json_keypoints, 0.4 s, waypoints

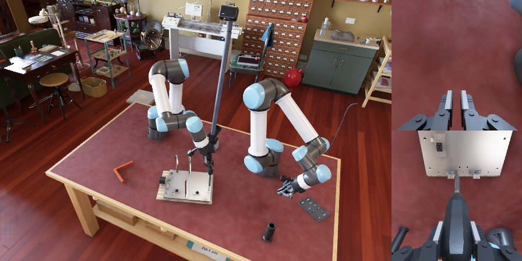R 394 141 232, -11 33 -94, -94 -34 -1, 32. L 301 537 107, -8 -53 -84, -97 -16 19, 10. Camera 1371 488 1252, -72 -33 -61, -42 91 2
{"right": {"points": [407.1, 102.1, 344.4, 418.5, 149.9, 231.9, 369.7, 132.3, 231.4]}, "left": {"points": [310.7, 601.0, 208.5, 286.9, 535.0, 110.0, 316.0, 539.6, 104.4]}}

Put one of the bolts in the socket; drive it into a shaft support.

{"right": {"points": [407.0, 102.1, 345.4, 414.0, 148.2, 232.8, 374.2, 133.9, 232.4]}, "left": {"points": [262.1, 664.1, 203.0, 250.9, 621.7, 90.3, 275.9, 636.5, 86.1]}}
